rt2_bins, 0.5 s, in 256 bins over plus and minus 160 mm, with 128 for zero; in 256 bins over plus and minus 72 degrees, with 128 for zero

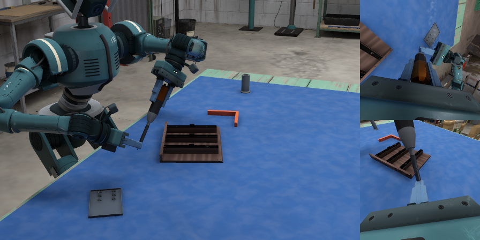R 488 -209 108, 32 81 -49, 95 -26 19, 0. L 490 -107 227, -1 -62 -79, -23 -77 60, 32. Base. Camera 1478 -1224 747, -58 73 -37, 78 62 -1

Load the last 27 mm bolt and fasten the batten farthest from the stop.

0 128 128 128 128 128 128 254 128 128 127 137 164 176 255 128 128 128
